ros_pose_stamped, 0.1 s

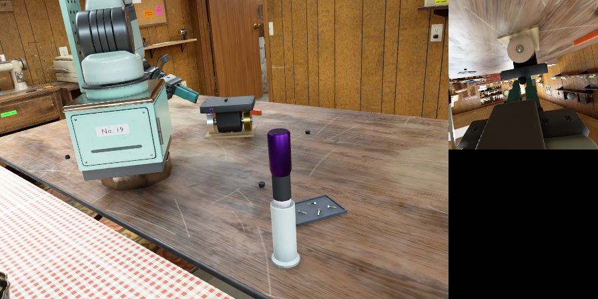R 164 314 136, 84 -31 -45, 34 94 -1, 14. Camera 243 -975 408, 0 94 -35, 99 -4 -10
pose: {position: {x: 0.1638, y: 0.3140, z: 0.1357}, orientation: {x: 0.145, y: 0.840, z: -0.094, w: 0.515}}
gripper: {position: 0.0142}

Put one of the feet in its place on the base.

pose: {position: {x: 0.1725, y: 0.2869, z: 0.1490}, orientation: {x: 0.133, y: 0.773, z: -0.112, w: 0.610}}
gripper: {position: 0.0098}
